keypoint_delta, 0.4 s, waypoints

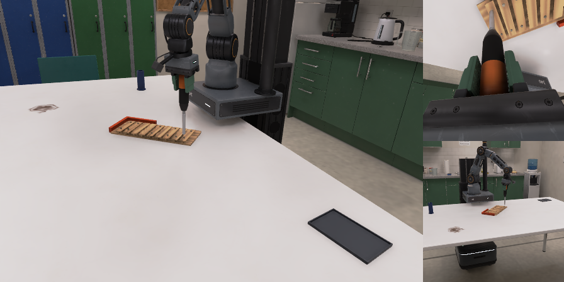R -81 265 1017, 7 99 13, -87 0 49, 33. Base. Camera 469, 1 41 91, 100 -3 0

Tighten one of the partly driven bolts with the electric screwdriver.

R498505505474499509537499484 B500500500
